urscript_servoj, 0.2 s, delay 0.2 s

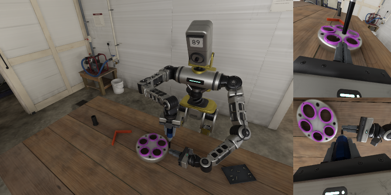R joints 91 10 -83 76 89 -98 51, 483 -4 232, 0 0 -100, -25 97 0, 33. L joints 39 24 -53 62 131 -63 80, 479 6 69, -3 -99 -16, -100 3 0, 2. Torso joints 399. Base. Camera 1021 246 854, -68 -50 -54, -55 83 -7
servoj([1.5930, 0.1765, -1.4402, 1.3209, 1.5581, -1.7058, 0.8945]) # right
rq_move(178) # right
servoj([0.6767, 0.4210, -0.9315, 1.0860, 2.2922, -1.0929, 1.3983]) # left
rq_move(251) # left
set_torso([0.399])
set_base([0.000, 0.000, 0.0000])

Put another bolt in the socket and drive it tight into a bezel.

servoj([1.5875, 0.1793, -1.4408, 1.3273, 1.5549, -1.7016, 0.8977]) # right
rq_move(201) # right
servoj([0.6770, 0.4207, -0.9320, 1.0867, 2.2912, -1.0918, 1.3987]) # left
rq_move(254) # left
set_base([0.000, 0.000, -0.0001])
